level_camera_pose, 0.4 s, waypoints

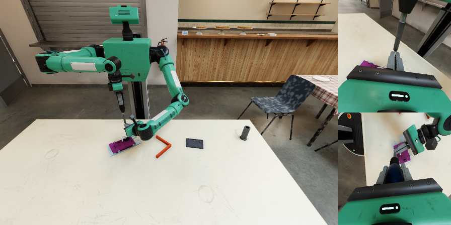R -274 448 771, 3 100 1, 37 0 -93, 37. L -262 623 763, -68 32 66, 70 0 72, 3. Base. Camera 1510, 1 56 83, 100 -1 0
R431612443503600501537500407037 L435656441432532566570500572003 B500500500

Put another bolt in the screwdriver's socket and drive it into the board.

R431612443503600501537500407000 L435657441434532568570493571000
